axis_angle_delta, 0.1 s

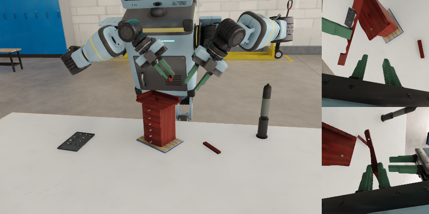R 466 112 314, 1 65 -76, -9 76 64, 12. L 495 199 294, 0 -57 -82, -17 81 -56, 36. Base. Camera 1378 272 575, -90 -19 -38, -20 98 -4

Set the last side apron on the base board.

right position: -0.3 -2.0 -1.1; rotation: -0.59 -0.45 0.67 11.9; gripper: 0.0
left position: -0.7 0.6 -4.6; rotation: 0.75 0.35 0.56 8.9
base: 0.0 0.0 0.0
